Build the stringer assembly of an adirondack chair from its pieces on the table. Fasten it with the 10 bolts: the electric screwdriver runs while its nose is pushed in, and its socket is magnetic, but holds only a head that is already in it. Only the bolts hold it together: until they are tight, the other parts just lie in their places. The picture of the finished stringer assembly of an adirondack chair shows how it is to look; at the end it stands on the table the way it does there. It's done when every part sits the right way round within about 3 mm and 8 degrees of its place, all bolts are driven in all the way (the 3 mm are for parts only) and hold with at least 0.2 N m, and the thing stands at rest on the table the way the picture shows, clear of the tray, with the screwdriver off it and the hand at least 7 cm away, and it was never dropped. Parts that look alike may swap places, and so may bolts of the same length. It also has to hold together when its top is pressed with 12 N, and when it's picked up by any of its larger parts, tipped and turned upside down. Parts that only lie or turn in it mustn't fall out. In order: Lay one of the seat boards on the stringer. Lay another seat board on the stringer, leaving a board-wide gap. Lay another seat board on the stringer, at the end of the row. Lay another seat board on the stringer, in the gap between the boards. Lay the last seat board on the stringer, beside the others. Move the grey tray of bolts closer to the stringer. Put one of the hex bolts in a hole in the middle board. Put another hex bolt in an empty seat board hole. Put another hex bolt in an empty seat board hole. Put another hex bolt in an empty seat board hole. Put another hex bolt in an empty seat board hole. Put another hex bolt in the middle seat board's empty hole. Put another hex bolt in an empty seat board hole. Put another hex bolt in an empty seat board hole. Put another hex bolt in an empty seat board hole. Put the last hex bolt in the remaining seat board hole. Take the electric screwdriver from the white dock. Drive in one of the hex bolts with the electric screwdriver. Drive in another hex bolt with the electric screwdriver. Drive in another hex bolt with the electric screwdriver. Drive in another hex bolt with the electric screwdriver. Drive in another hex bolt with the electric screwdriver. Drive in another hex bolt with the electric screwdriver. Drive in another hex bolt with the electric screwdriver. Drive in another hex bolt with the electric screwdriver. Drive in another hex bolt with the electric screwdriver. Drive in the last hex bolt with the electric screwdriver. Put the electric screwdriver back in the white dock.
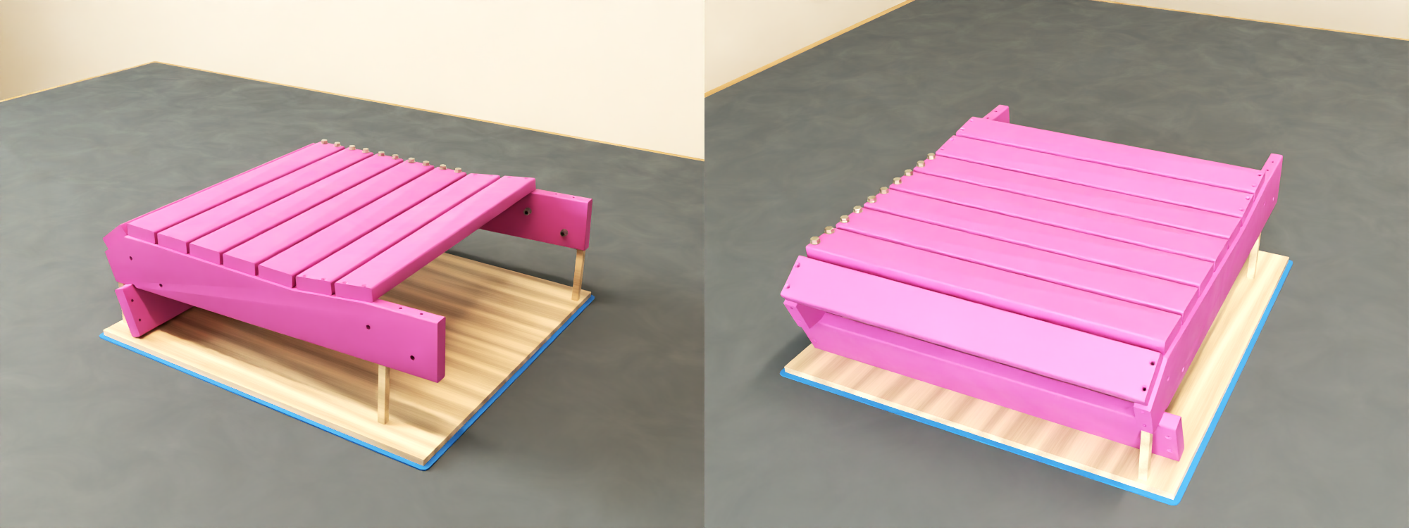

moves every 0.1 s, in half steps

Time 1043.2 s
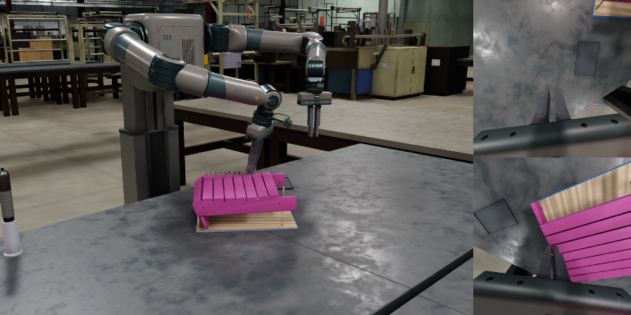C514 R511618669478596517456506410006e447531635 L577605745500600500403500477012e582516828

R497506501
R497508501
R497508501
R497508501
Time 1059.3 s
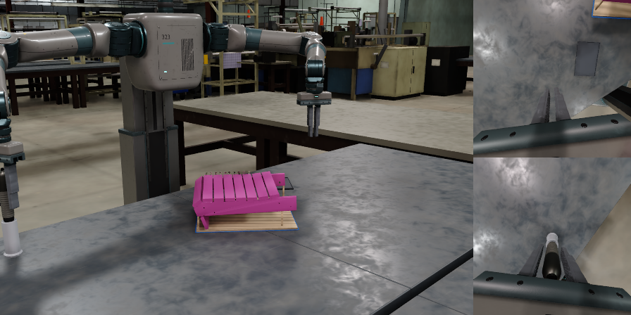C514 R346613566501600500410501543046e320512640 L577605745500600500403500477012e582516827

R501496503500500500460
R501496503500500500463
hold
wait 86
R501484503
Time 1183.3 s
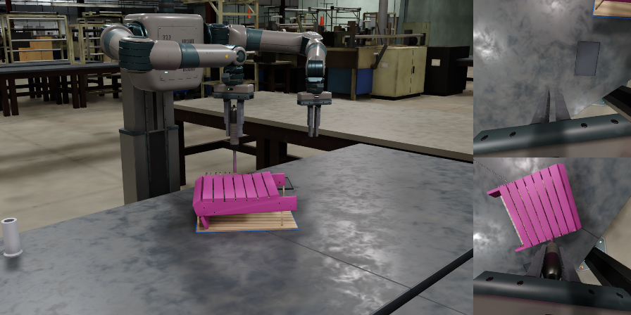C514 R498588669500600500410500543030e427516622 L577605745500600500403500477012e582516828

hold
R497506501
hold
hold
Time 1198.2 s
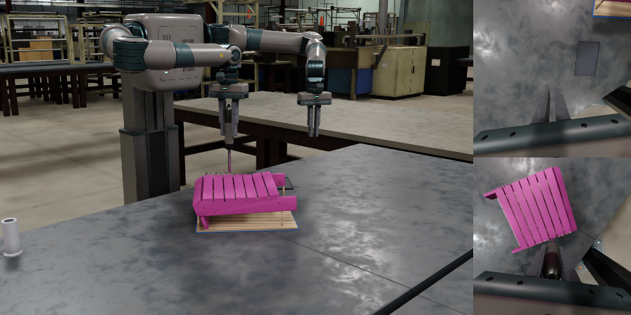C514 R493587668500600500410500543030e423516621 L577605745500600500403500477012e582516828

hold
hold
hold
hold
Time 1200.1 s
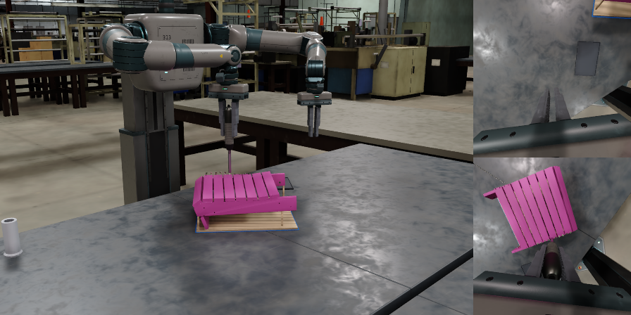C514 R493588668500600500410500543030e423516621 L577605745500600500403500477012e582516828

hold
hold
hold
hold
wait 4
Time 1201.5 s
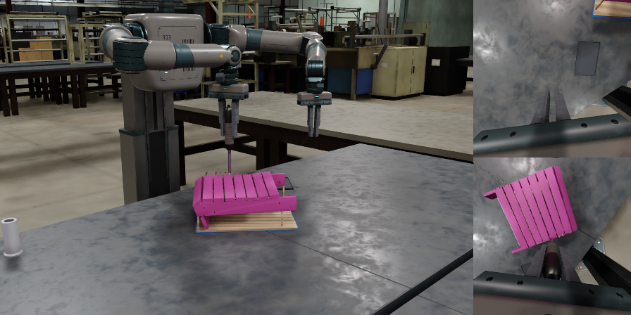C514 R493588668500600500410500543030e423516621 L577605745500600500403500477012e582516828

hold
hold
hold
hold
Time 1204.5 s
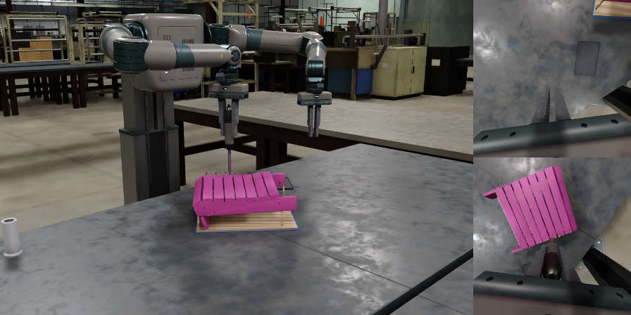C514 R493588669500600500410500543030e423516621 L577605745500600500403500477012e582516828

hold
R496498500
R495498497
R496500498e500496500
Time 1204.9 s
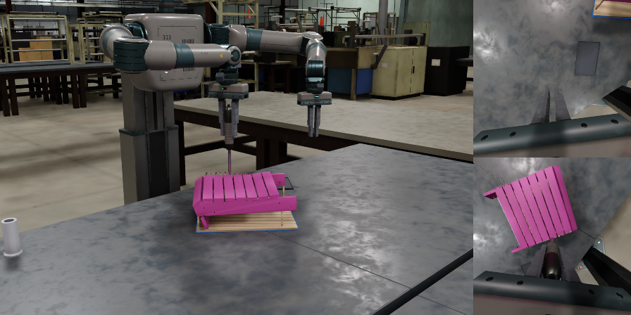C514 R493587669500600500410500543030e423516621 L577605745500600500403500477012e582516828

R496502500
R497504501
R497508501
R497508501
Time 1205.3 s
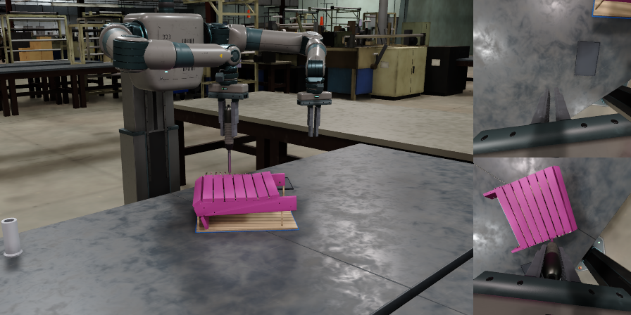C514 R493588669500600500410500543030e423516621 L577605745500600500403500477012e582515828

R497508501
hold
R495506502
hold
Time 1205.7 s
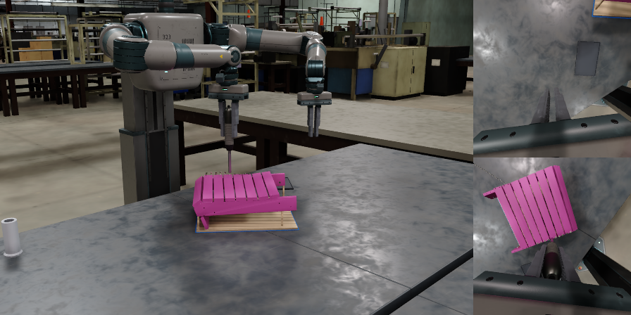C514 R493588669500600500410500543030e423516621 L577605745500600500403500477012e582515827

R496504500
hold
R496506500
R496506500
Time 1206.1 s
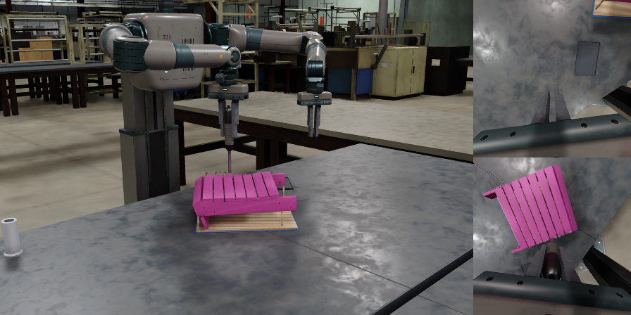C514 R493588669500600500410500543030e423516621 L577605745500600500403500477012e582515827

hold
hold
hold
R496506500
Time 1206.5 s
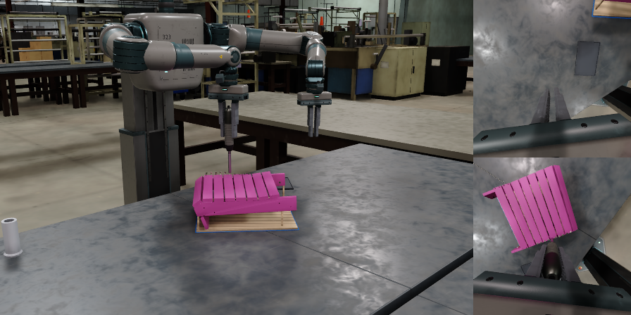C514 R493588669500600500410500543030e423516621 L577605745500600500403500477012e582515827

hold
hold
hold
hold
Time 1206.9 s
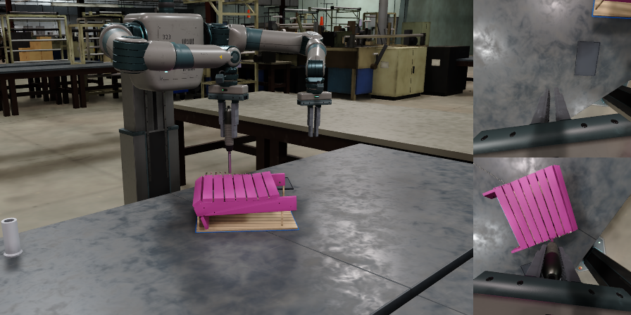C514 R493589669501600500410500543030e423516621 L577605745500600500403500477012e582515827

hold
hold
hold
R495506502
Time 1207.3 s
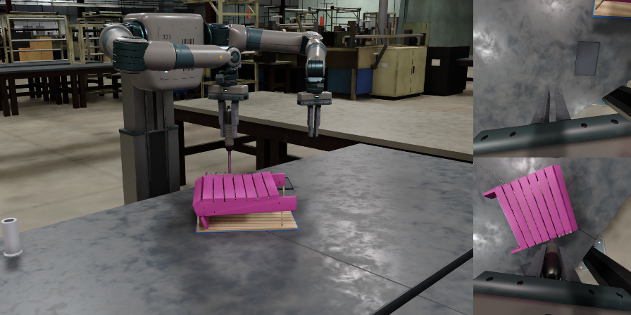C514 R493589669500600500410500543030e423516621 L577605745500600500403500477012e582515827

hold
hold
R496506500
hold
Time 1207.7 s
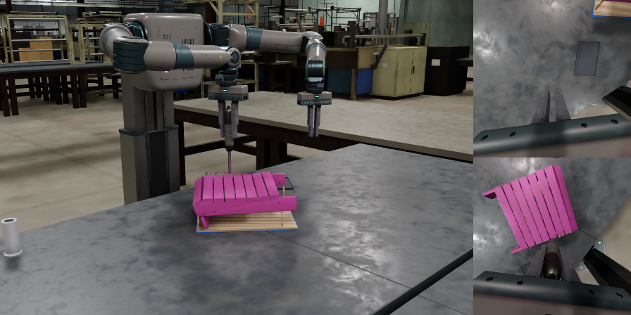C514 R493589669501600500410501543030e423516621 L577605745500600500403500477012e582515827

hold
hold
R497506501
hold
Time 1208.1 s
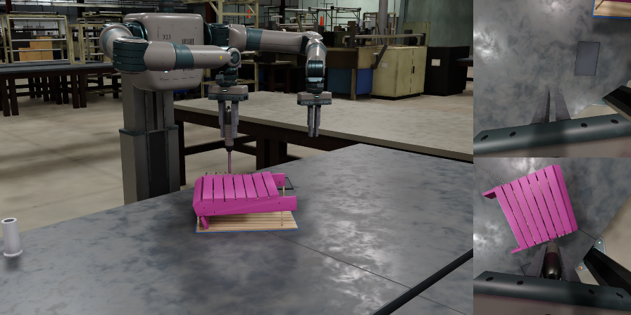C514 R493589669501600500410501543030e423516621 L577605745500600500403500477012e582515827

hold
R497506501
hold
hold
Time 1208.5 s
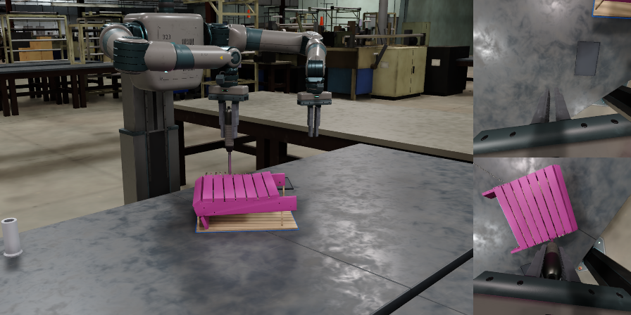C514 R493589669500600500410500543030e423516621 L577605745500600500403500477012e582515827

R496506498
hold
hold
hold
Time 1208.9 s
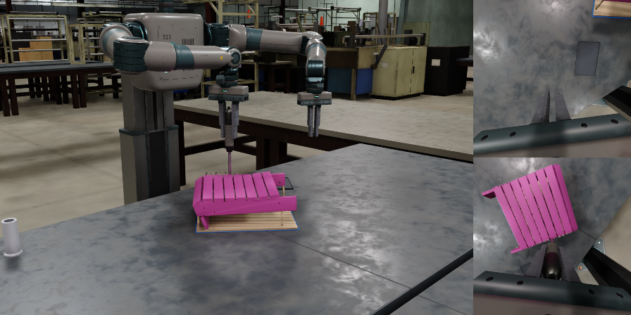C514 R493589669500600500410500543030e423517621 L577605745500600500403500477012e582515827

hold
hold
R496504500
hold
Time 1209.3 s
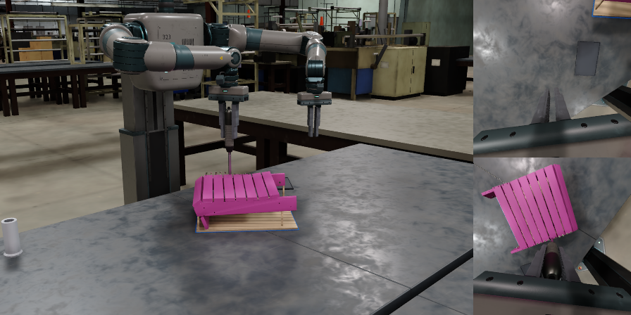C514 R493589669500600500410500543030e423517621 L577605745500600500403500477012e582515827

hold
R497506501
hold
hold
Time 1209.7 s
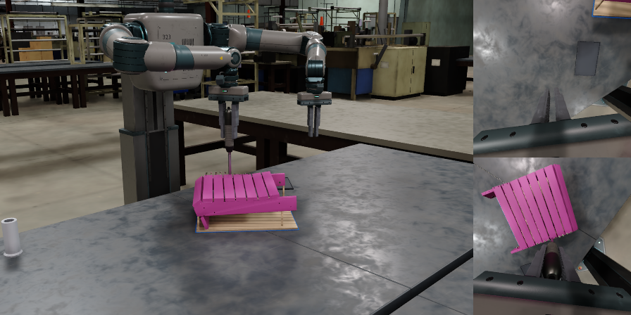C514 R493590669500600500410500543030e423517621 L577605745500600500403500477012e582515827

hold
hold
hold
hold
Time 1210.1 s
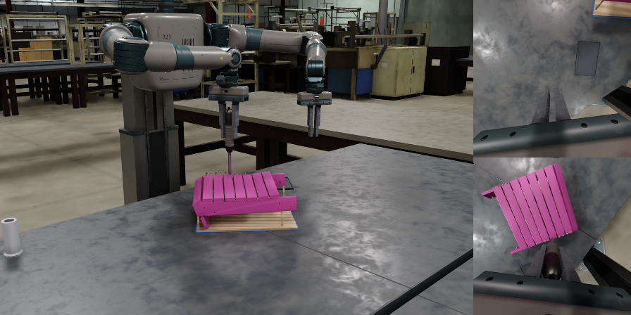C514 R493590669500600500410500543030e423517621 L577605745500600500403500477012e582515827

R496506498
hold
R497504501
R497504501
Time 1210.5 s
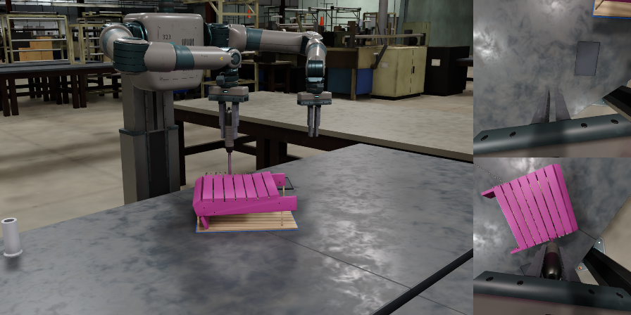C514 R493590669500600500410500543030e423517621 L577605745500600500403500477012e582515827

hold
hold
R497504501
hold
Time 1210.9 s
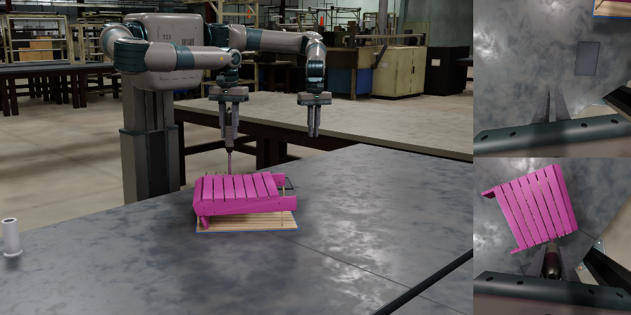C514 R493590669500600500410500543030e423517621 L577605745500600500403500477012e582515827

R496506500
hold
hold
R496500503
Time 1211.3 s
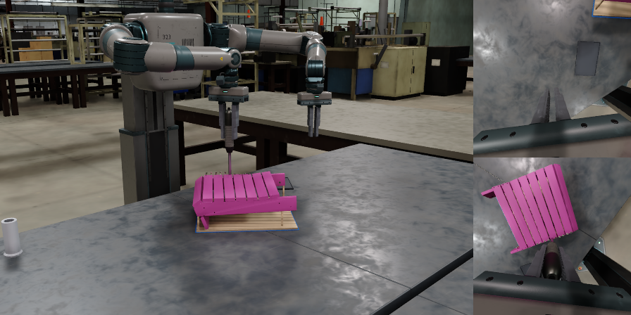C514 R493590669500600500410500543030e423517621 L577605745500600500403500477012e582515827

R497494501
R497492501
hold
R497498501
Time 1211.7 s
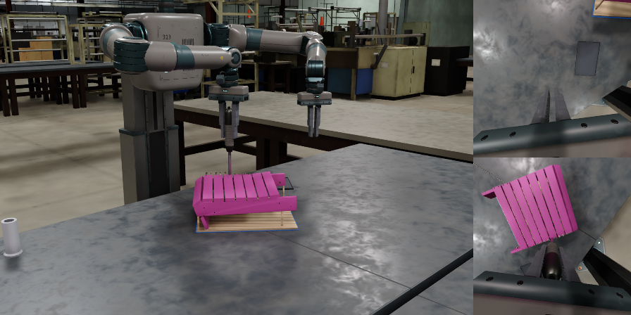C514 R493589669500600500410500543030e423517621 L577605745500600500403500477012e582515827

hold
hold
hold
hold
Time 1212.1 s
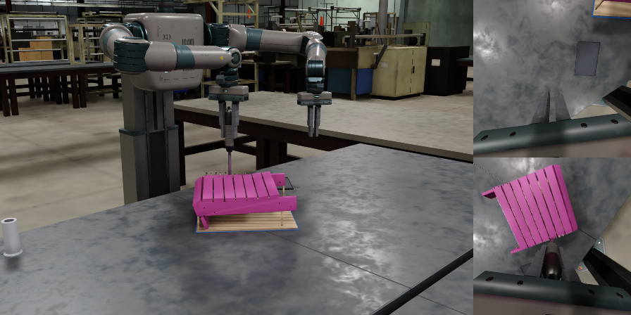C514 R493589669500600500410500543030e423517621 L577605745500600500403500477012e582515828

hold
hold
hold
hold
hold
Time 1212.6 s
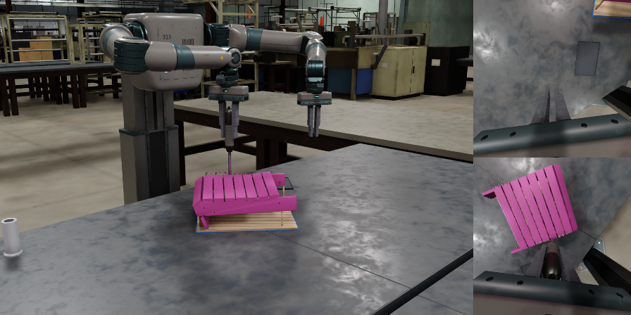C514 R493589669500600500410500543030e423517621 L577605745500600500403500477012e582515828

hold
hold
hold
hold
hold
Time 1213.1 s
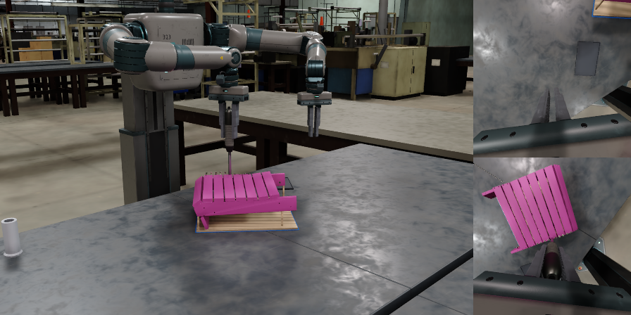C514 R493589669500600500410500543030e423517621 L577605745500600500403500477012e582515828

hold
hold
hold
hold
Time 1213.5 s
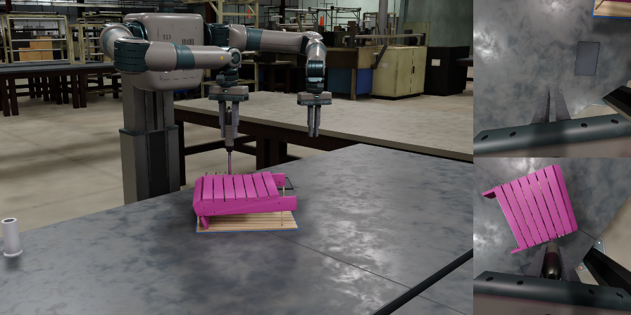C514 R493589669500600500410500543030e423517621 L577605745500600500403500477012e582515828

hold
hold
hold
hold
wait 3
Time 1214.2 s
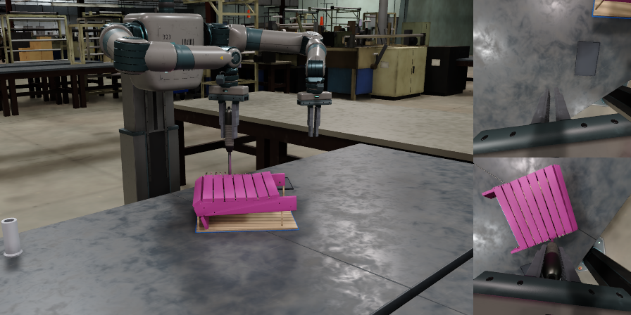C514 R493589669500600500410500543030e423517621 L577605745500600500403500477012e582515828

hold
hold
hold
hold
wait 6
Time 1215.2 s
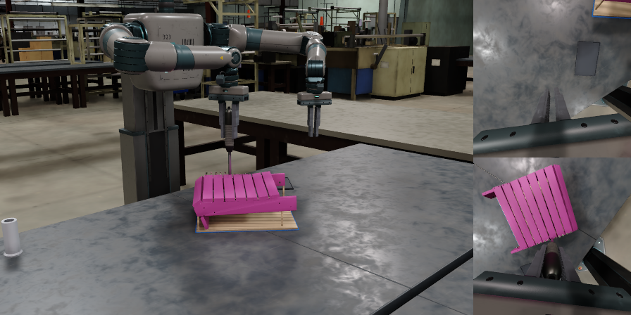C514 R493589669500600500410500543030e423517621 L577605745500600500403500477012e582515828

hold
hold
hold
hold
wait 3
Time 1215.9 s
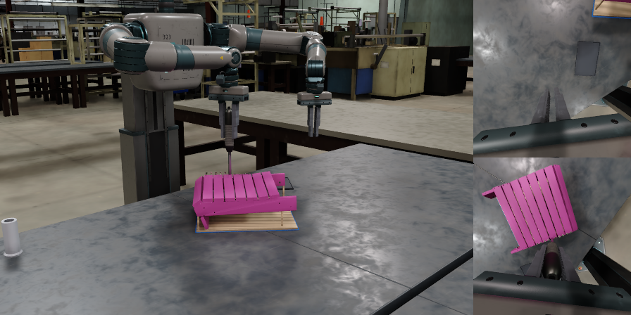C514 R493589669500600500410500543030e423517621 L577605745500600500403500477012e582515828

hold
hold
hold
hold
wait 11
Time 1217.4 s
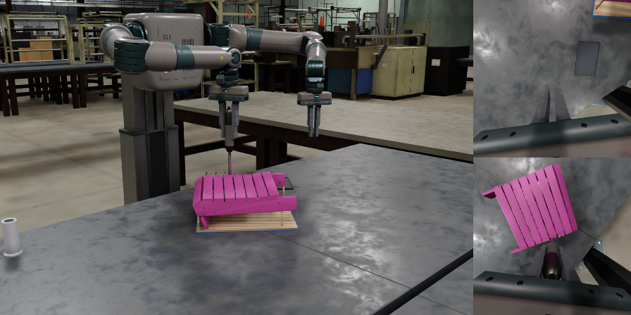C514 R493589669500600500410500543030e423517621 L577605745500600500403500477012e582515828

hold
hold
hold
hold
hold
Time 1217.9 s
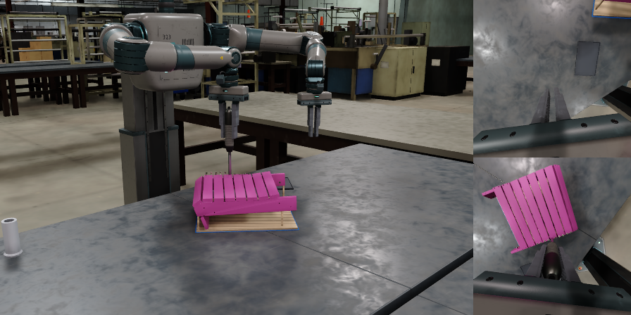C514 R493589669500600500410500543030e423517621 L577605745500600500403500477012e582515828

hold
R497494501
R496486500
R496478500
R494470499
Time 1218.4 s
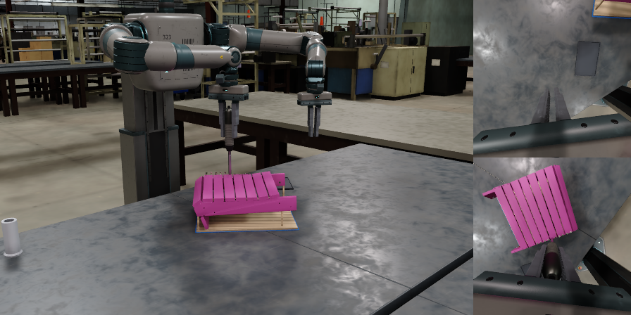C514 R493588669500600500410500543030e423516621 L577605745500600500403500477012e582515828

R489472499
R480482499
R474490498
R474498498
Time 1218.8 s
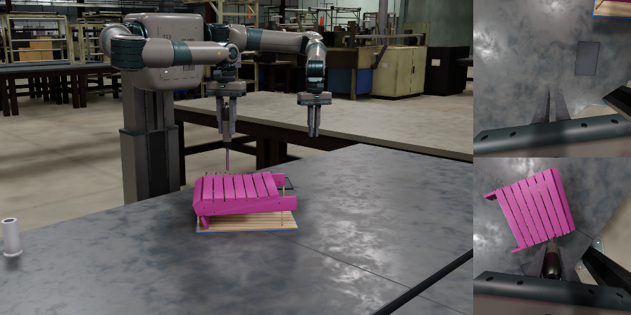C514 R491586669500600500410500543030e421514620 L577605745500600500403500477012e582515828

R478502500
R486506502
R490506502
R495506502
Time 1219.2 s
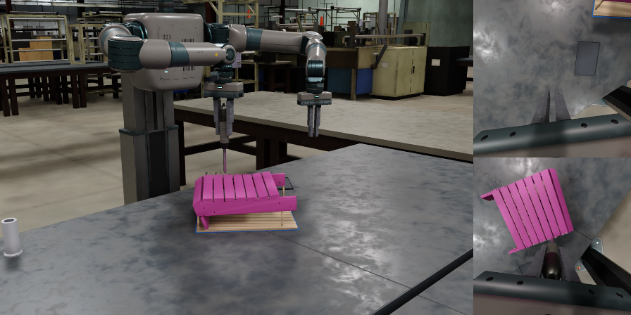C514 R489587669500600500410500543030e420515620 L577605745500600500403500477012e582515828

R497504501
R497502501
hold
hold
hold
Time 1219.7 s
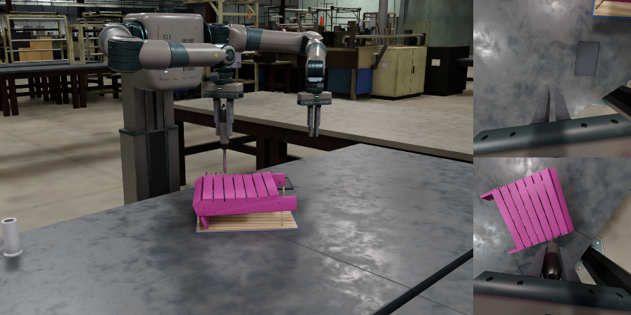C514 R489587669500600500410500543030e420516620 L577605745500600500403500477012e582515828

hold
hold
hold
hold
hold
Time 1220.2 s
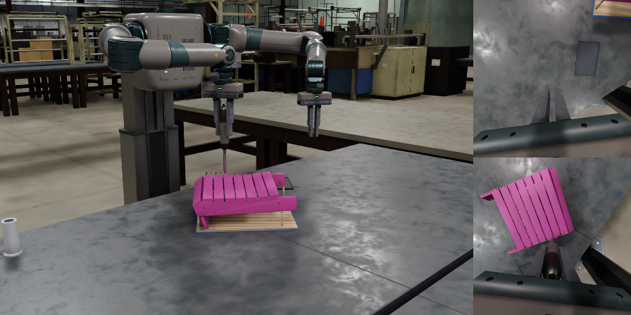C514 R489587669500600500410500543030e420516620 L577605745500600500403500477012e582515828

hold
hold
hold
hold
hold
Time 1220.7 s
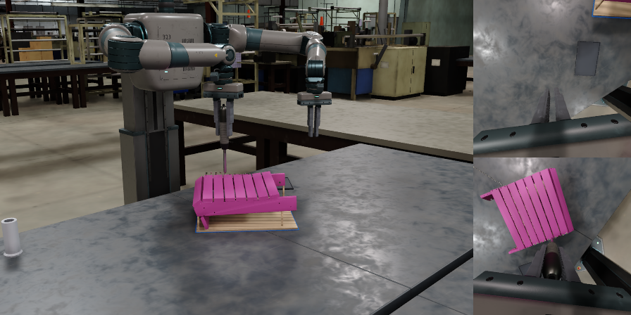C514 R489587669500600500410500543030e419516620 L577605745500600500403500477012e582515828

hold
hold
hold
hold
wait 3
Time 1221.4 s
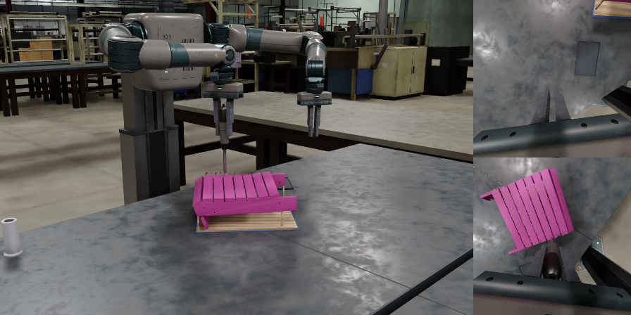C514 R489587669500600500410500543030e419516620 L577605745500600500403500477012e582515828

hold
hold
hold
hold
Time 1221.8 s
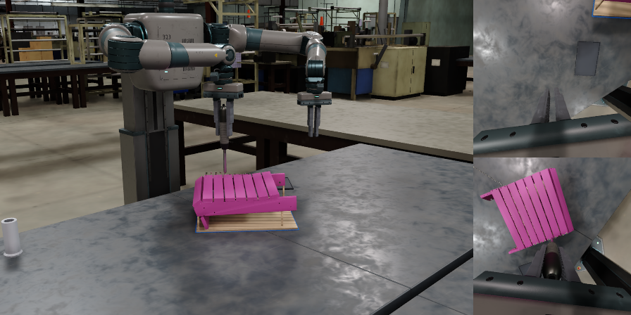C514 R489587669500600500410500543030e419516620 L577605745500600500403500477012e582515828

hold
hold
hold
hold
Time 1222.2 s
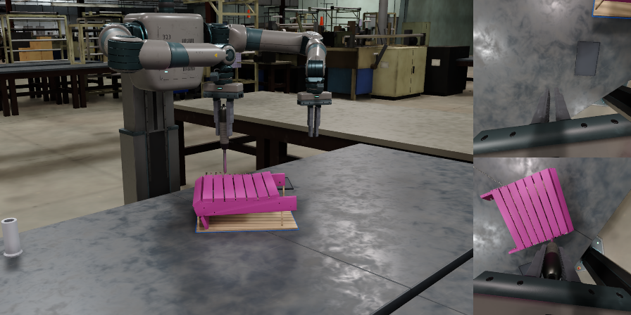C514 R489587669500600500410500543030e419516620 L577605745500600500403500477012e582515828

hold
hold
hold
hold
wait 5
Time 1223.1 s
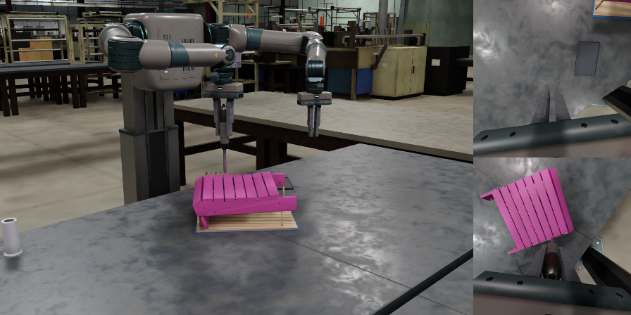C514 R489587669500600500410500543030e419516620 L577605745500600500403500477012e582515828

hold
hold
hold
hold
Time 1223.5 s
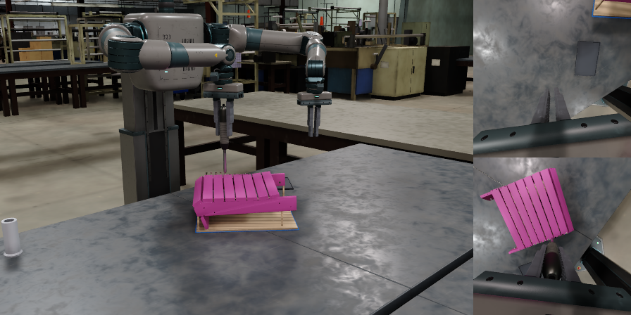C514 R489587669500600500410500543030e419516620 L577605745500600500403500477012e582515828

hold
hold
hold
hold
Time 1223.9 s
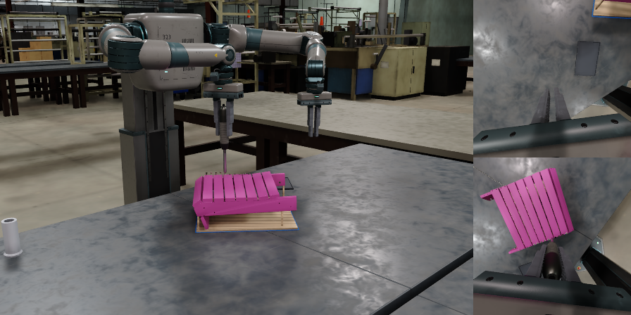C514 R489587669500600500410500543030e419516620 L577605745500600500403500477012e582515828

hold
hold
hold
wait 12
R497496501
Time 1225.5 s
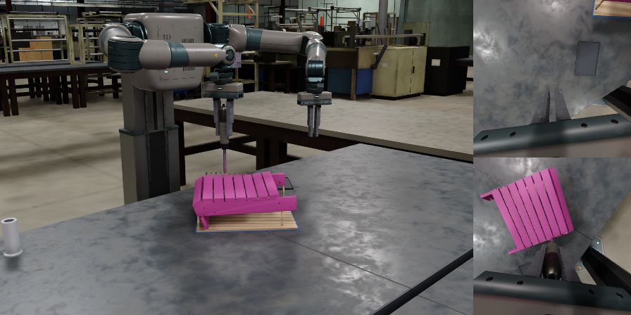C514 R489587669500600500410500543030e419516620 L577605745500600500403500477012e582515828

R497492501
R496490500
hold
hold
